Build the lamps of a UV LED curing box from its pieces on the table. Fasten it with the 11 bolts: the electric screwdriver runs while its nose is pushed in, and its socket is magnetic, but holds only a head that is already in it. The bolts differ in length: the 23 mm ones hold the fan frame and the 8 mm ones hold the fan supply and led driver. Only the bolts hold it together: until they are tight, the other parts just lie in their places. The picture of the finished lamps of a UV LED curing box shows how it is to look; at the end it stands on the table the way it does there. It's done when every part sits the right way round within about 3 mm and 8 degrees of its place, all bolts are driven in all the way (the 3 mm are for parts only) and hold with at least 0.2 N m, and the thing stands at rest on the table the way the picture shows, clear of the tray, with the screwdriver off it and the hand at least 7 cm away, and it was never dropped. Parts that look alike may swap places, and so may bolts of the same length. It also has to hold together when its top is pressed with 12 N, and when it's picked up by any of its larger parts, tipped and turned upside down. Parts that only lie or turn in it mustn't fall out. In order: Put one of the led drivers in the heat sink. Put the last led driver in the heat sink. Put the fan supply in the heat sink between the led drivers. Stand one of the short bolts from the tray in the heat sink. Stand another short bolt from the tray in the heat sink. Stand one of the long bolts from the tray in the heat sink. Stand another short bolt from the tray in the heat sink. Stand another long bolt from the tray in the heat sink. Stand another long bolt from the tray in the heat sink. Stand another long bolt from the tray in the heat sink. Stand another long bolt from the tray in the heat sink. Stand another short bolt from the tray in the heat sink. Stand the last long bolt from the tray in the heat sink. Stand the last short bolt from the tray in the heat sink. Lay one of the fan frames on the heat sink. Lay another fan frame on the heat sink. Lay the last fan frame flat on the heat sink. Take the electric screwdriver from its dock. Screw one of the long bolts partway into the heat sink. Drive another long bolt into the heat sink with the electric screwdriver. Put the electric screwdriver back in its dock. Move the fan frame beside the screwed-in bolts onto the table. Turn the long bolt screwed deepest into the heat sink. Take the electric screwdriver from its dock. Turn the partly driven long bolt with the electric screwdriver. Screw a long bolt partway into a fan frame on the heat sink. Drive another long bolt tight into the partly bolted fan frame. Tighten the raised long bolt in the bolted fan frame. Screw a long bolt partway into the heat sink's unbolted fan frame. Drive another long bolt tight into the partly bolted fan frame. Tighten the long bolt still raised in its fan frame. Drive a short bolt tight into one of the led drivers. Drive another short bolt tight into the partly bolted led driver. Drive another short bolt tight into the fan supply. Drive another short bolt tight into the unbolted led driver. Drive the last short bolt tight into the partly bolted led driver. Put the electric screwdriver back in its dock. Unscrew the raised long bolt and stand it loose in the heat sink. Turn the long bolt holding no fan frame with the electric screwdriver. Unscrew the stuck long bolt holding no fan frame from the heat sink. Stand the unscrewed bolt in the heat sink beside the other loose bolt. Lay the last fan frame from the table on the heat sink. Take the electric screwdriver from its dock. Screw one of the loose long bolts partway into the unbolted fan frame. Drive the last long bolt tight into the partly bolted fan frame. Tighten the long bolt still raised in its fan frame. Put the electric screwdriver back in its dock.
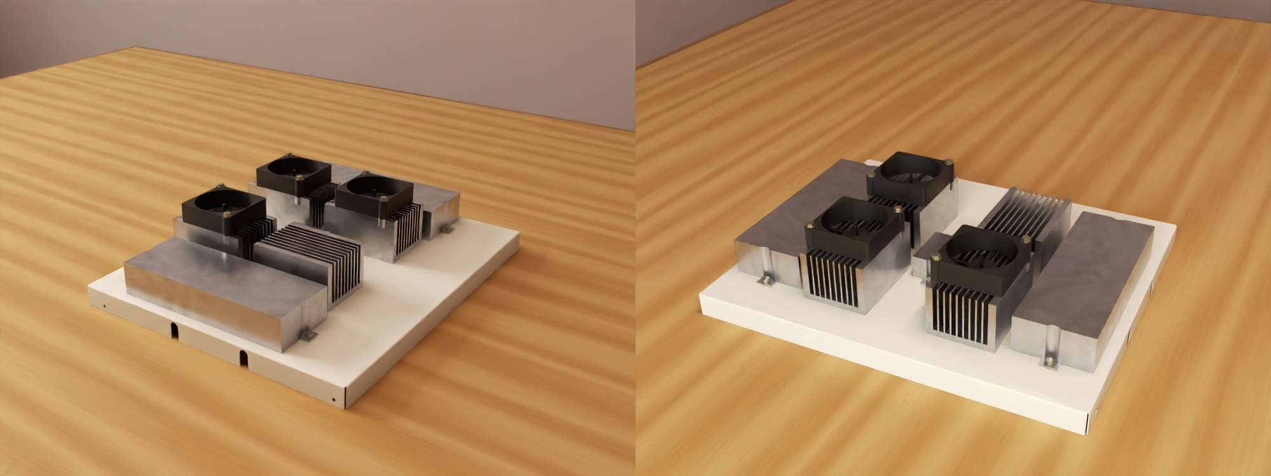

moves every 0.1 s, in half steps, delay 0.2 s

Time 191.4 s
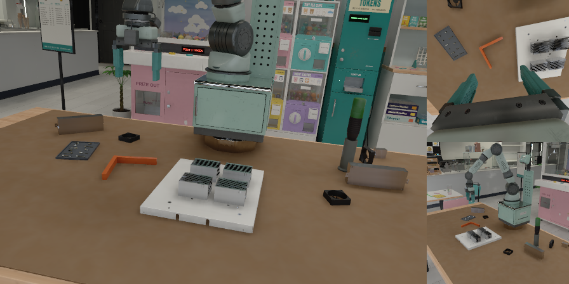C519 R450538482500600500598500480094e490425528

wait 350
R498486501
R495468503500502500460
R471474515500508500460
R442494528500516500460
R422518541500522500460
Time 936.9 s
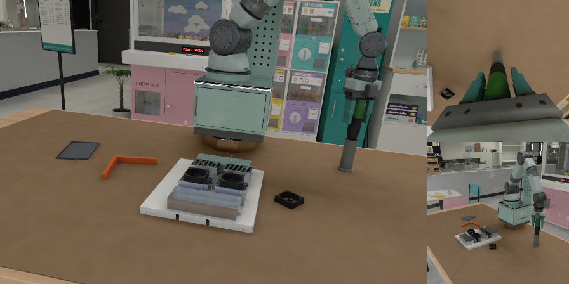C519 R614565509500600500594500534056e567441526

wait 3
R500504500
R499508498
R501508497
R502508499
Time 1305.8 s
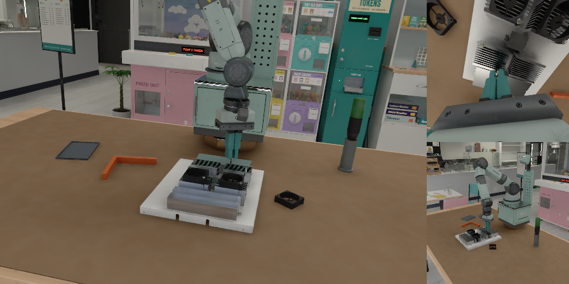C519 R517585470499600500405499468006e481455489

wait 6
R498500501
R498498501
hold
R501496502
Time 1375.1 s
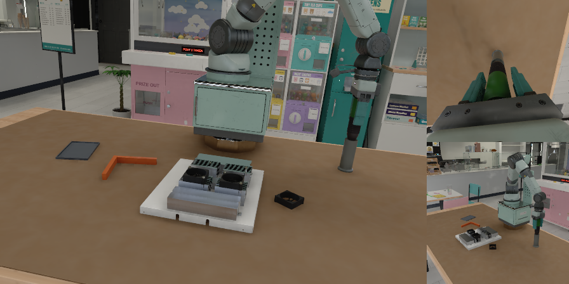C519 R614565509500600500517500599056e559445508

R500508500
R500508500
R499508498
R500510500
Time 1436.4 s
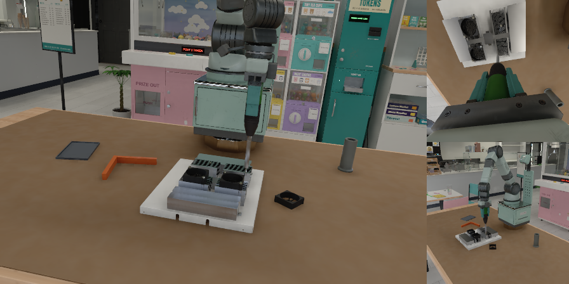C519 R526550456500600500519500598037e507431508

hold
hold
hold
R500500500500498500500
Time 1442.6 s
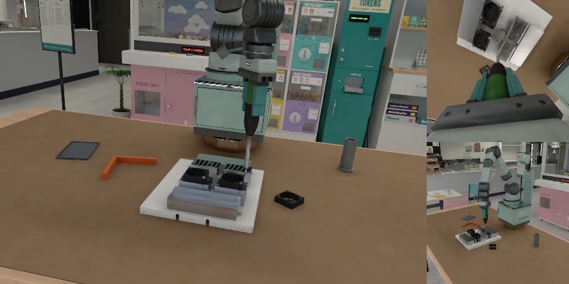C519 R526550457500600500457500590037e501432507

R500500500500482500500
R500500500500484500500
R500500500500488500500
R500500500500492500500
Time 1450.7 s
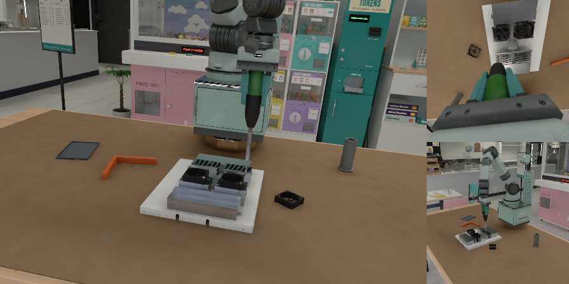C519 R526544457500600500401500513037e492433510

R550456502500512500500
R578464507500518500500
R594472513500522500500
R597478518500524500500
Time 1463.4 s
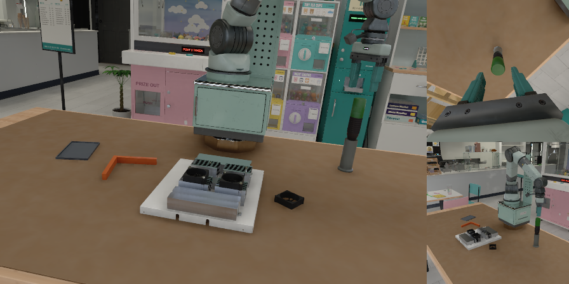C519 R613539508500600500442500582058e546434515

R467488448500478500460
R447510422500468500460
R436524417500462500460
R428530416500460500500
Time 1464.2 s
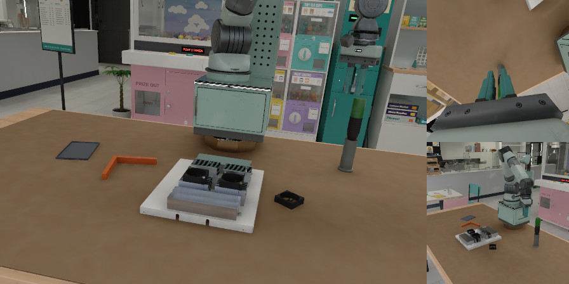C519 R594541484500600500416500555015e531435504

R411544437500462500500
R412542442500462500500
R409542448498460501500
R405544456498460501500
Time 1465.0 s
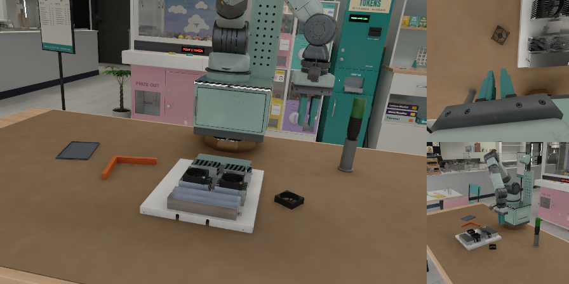C519 R557560462500600501400500502015e506444491

R401556483498462501500
R407558488500466500500
R421554491500470500500
R441548495500478500500
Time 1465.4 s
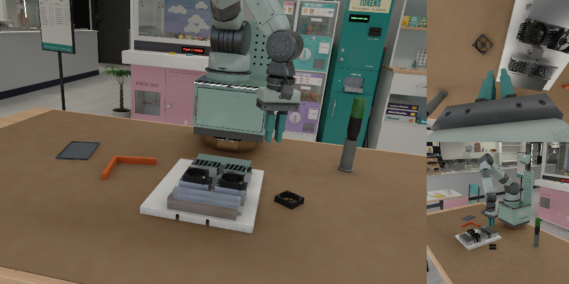C519 R536571458500600500403500475015e493450488

R464544498500486500500
R487532499
R497518499498498501500
R500510500
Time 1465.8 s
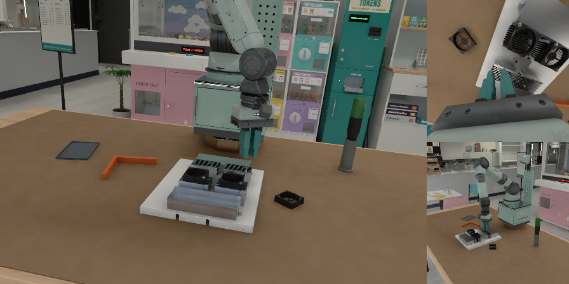C519 R526581457500600501408500462015e487456485

R500506500
R502506499
R502506499
hold
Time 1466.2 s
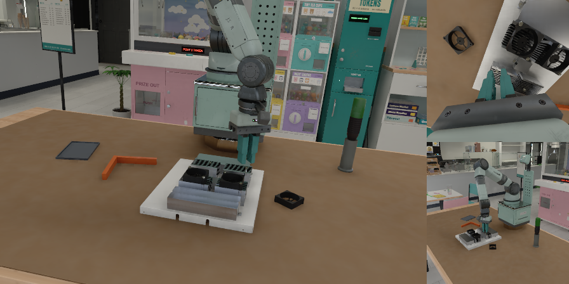C519 R526583457500600500408500461015e489457484

R500502500
hold
hold
hold
hold
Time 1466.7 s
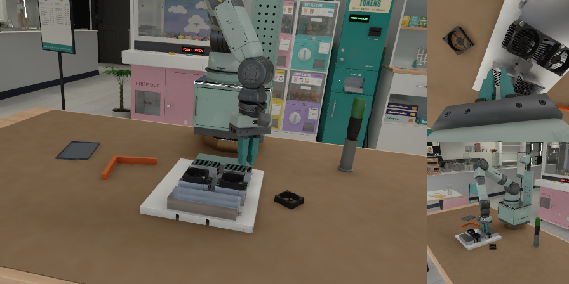C519 R526583456500600500408500461015e489457484

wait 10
R501504502
R503510501
R503514501
R502514499
R500510500
hold
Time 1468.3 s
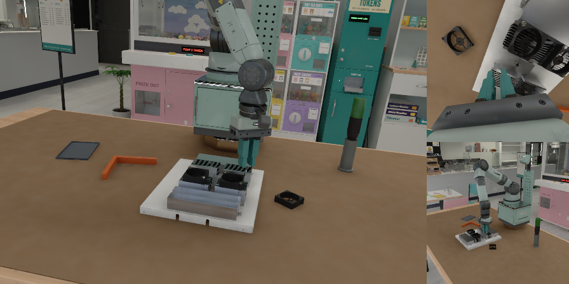C519 R526585457500600500408500461015e490459482

R500502500
hold
hold
hold
hold
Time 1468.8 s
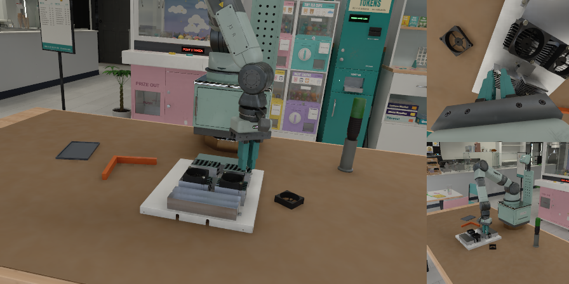C519 R526587456500600500408500461015e490459482

hold
hold
hold
hold
hold
hold
hold
hold
hold
hold
hold
R500498500
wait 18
R500500500500500500485
hold
hold
hold
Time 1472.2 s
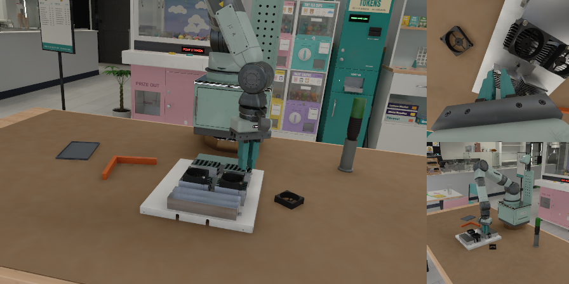C519 R526586456500600500408500461009e490459482

hold
hold
hold
hold
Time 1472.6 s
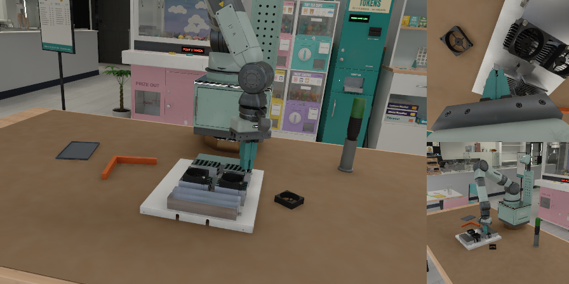C519 R526586456500600500408500461005e490459482

hold
hold
hold
hold
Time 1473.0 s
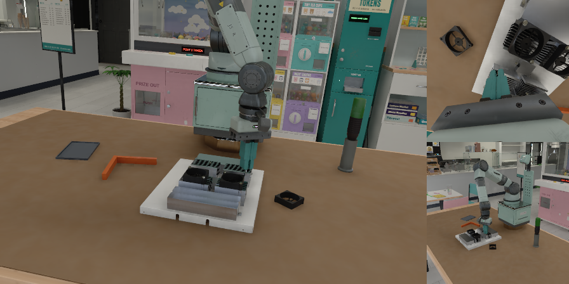C519 R526586456500600500408500461005e490459482

hold
hold
hold
hold
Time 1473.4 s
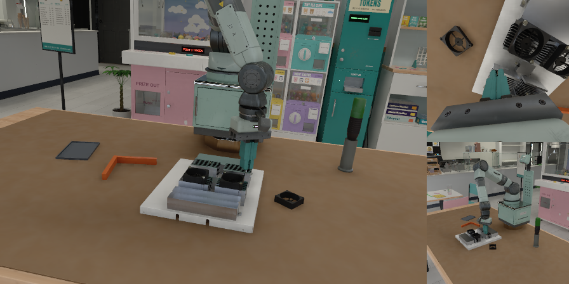C519 R526586456500600500408500461005e490459482

R502500499500498500500
R502500499500494500500
R500500500500492500500
R500500500500492500500
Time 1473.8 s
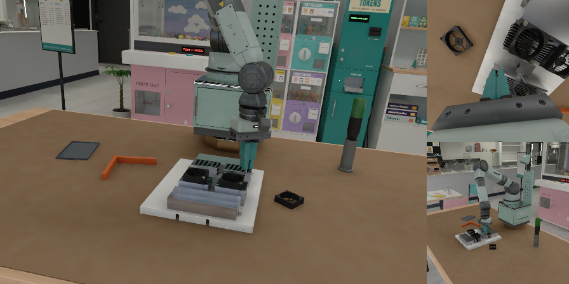C519 R526586456499600500408499460005e490459482

R500500500500490500500
R502500499500488500500
R500500500500486500500
R503500501500486500500
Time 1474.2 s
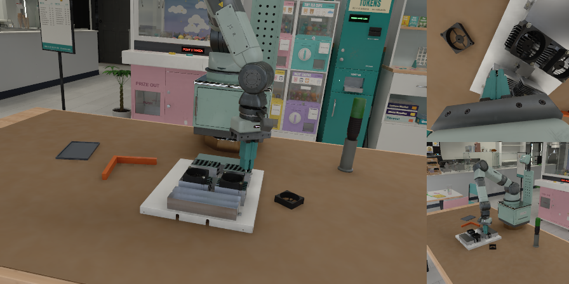C519 R526586456499600500411499453005e489460482

R503500501502488499500
R502500499502488499500
R502500499501488497500
R500500500500488500500
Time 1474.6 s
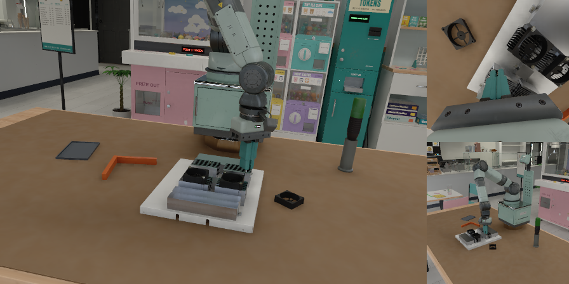C519 R526586456499600500416500446005e488460482

R500500500500488500500
R500500500500488500500
R500500500500486500500
R500500500500486500500
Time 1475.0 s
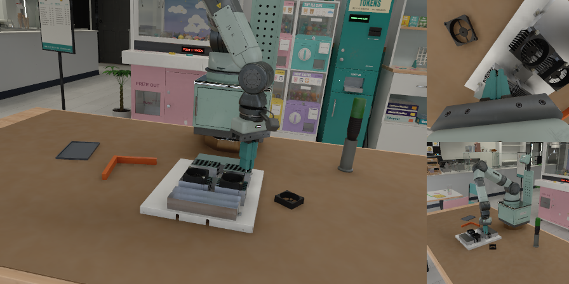C519 R526586456500600501421500439005e487461482

R500500500500488500500
R500500500500488500500
R500500500500488500500
R500500500500488500500
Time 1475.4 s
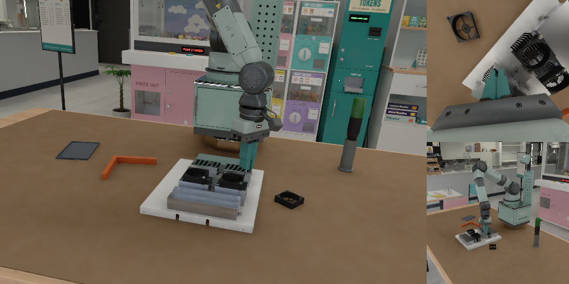C519 R526586456499600500427500432005e487461482

R500500500500488500500
R500500500500488500500
R500500500500488500500
R500500500500488500500
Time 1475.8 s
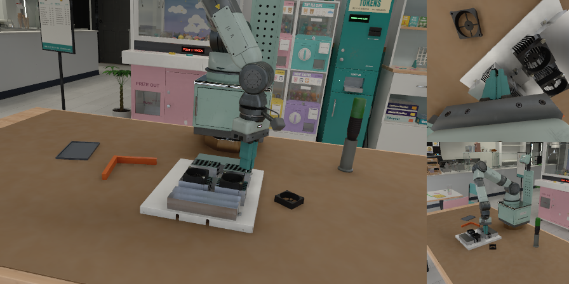C519 R526586456499600500433500426005e486462482

R500500500499490498500
R500500500499492498500
hold
R500500500500498500500
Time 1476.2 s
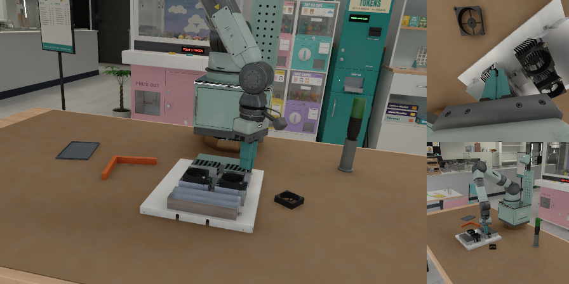C519 R526586456500600500438500421005e485462482

hold
hold
hold
hold
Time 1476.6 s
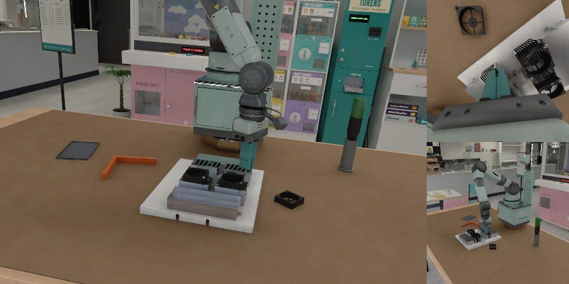C519 R526586456500600500439500421005e485462482

hold
hold
hold
hold
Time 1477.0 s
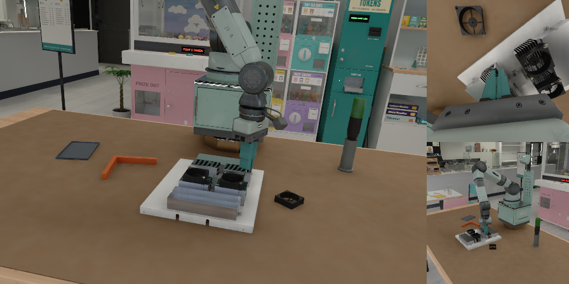C519 R526586456500600500439500421005e485462482

hold
hold
hold
hold
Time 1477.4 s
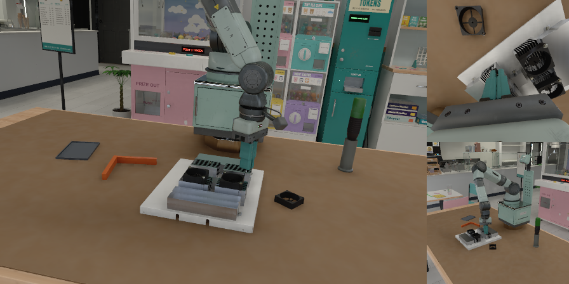C519 R526586456500600500439500421005e485462482

hold
hold
hold
hold
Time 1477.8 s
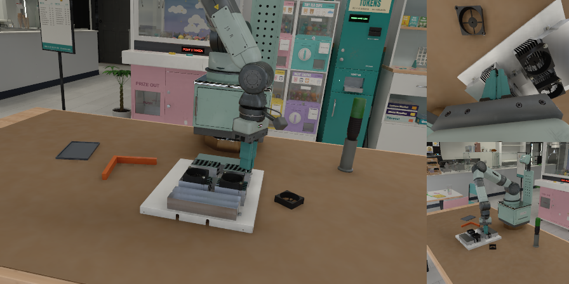C519 R526586456500600500439500421005e485462482

hold
hold
hold
hold
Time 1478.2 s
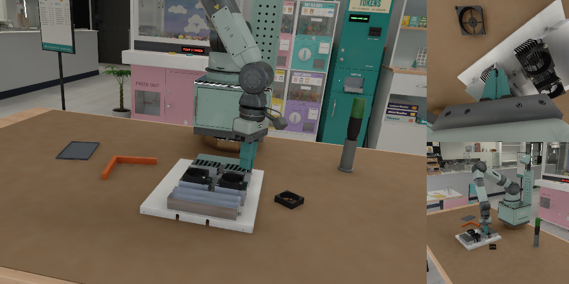C519 R526586456500600500439500421005e485462482

hold
hold
hold
hold
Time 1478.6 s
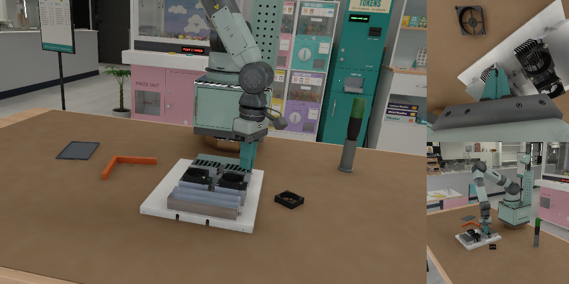C519 R526586456500600500439500421005e485462482

hold
hold
hold
hold
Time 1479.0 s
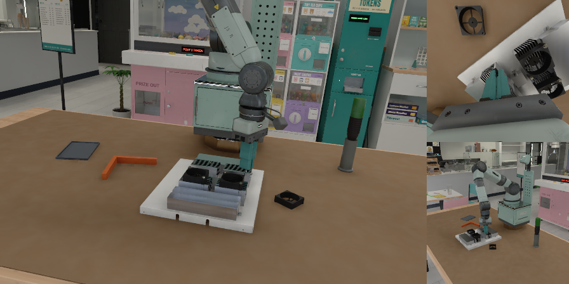C519 R526586456500600500439500421005e485462482

R500500500500498500514
R500500500500498500507
R500500500500500500500
hold
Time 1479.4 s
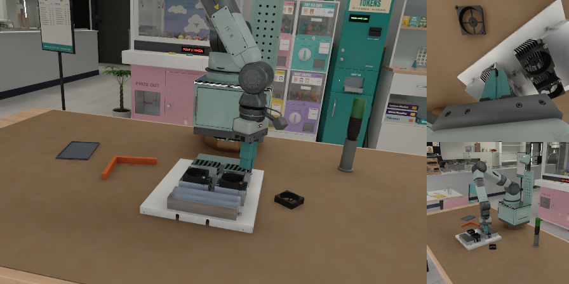C519 R526586456500600500440500420014e485462482

hold
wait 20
R500500500500508500500
R500500500500522500500
R500500500500540500500e507496500
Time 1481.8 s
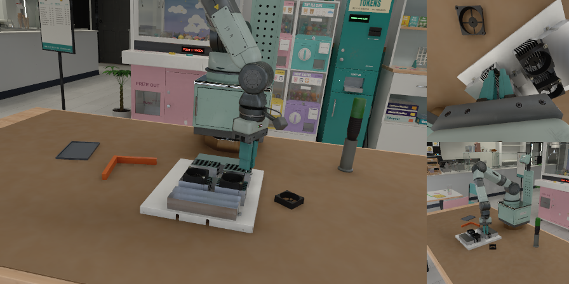C519 R526586456500600500438500422012e485462482

R500500500500558500500
R500500500500576500500
R500500500500592500500
R500500500500602500500
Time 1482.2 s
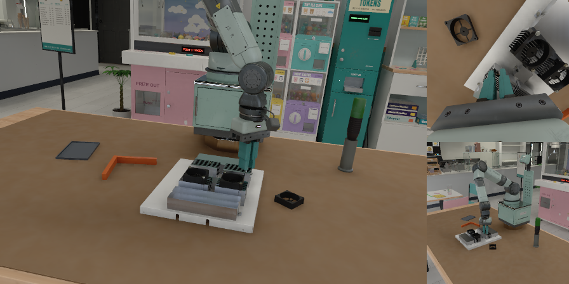C519 R526586456500600500412500452012e488460482

R500500500500606500500
R500500500500606500500
R500500500500606500500
R500500500500608500500
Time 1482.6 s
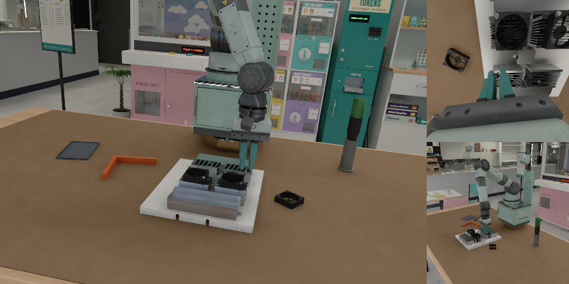C519 R526586456500600500403500523012e496456482

R500498500500604500500
R500498500500606500500
R500500500500606500500
R500500500500606500500
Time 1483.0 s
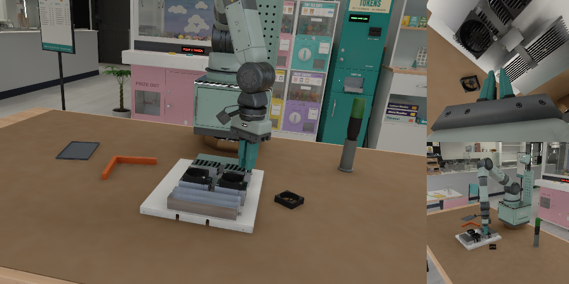C519 R526586456500600500445500584012e504453483

R501498502500604500500
R501498502500606500500
R500500500500604500500
R499502498502606499500
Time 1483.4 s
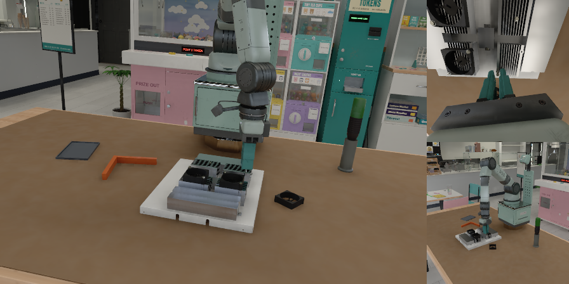C519 R526586457500600499518501598012e512451484

R499500498500606500500
R500500500500604500500
R501500502500604500500
R500500500502606499500
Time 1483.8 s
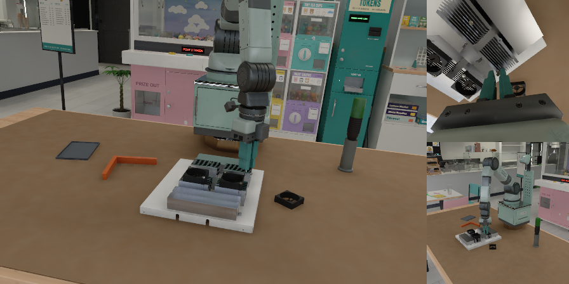C519 R526586456500600499580500559012e519451484

R500500500500604500500
R500500500500604500500
R501500502500602500500
R500500500500602500500
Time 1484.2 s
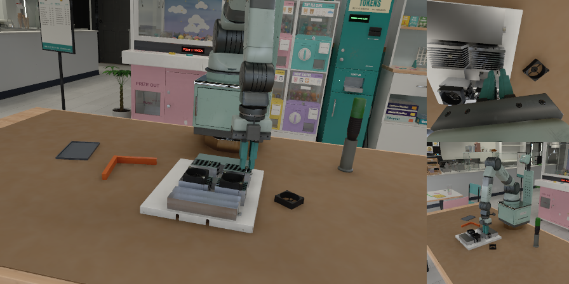C519 R526586456500600500599500487012e525451485

R500500500500604500500
R500500500500606500500
R500500500500604500500
R500500500500606500500
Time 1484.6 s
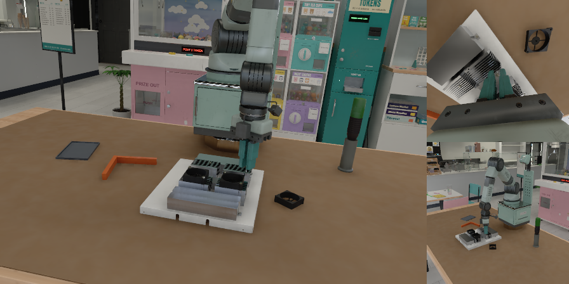C519 R526586457500600500564500423012e531451486

R500500500500604500500
R500500500500604500500
R500500500500606500500
R500500500500604500500
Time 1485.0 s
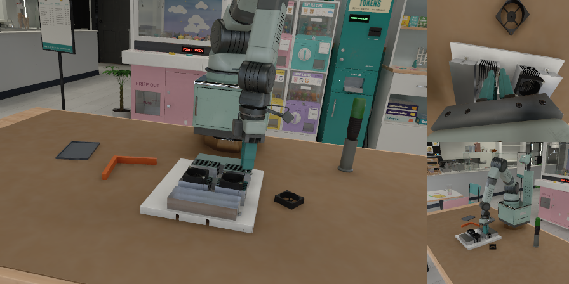C519 R526586456500600500494500400012e538453487

R500500500500606500500
R500500500500598500500
R500500500500582500500
R500500500500564500500
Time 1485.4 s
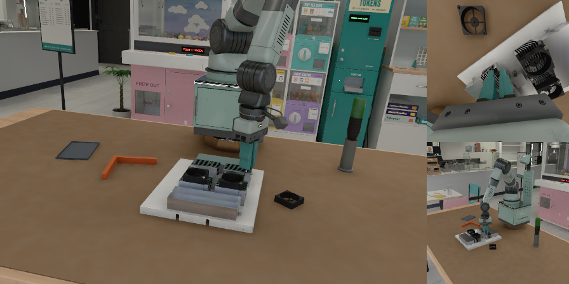C519 R526586456500600500428500430012e546455488

R500500500500546500500
R500500500500530500500
hold
hold
